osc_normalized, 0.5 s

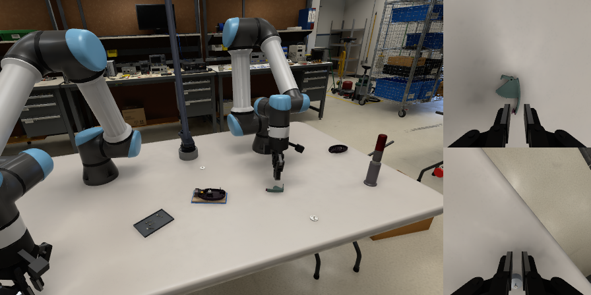R 663 -474 77, 0 0 -100, 77 -64 0, 12. L 428 280 83, 13 -5 -99, 94 -32 14, 18. Camera 1144 -149 581, -87 25 -43, 30 95 -4

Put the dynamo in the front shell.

[-0.147, -0.168, -0.052, 0.000, 0.002, -0.144, 0.73, 0.000, -0.001, 0.000, 0.000, 0.000, 0.000, 0.59]
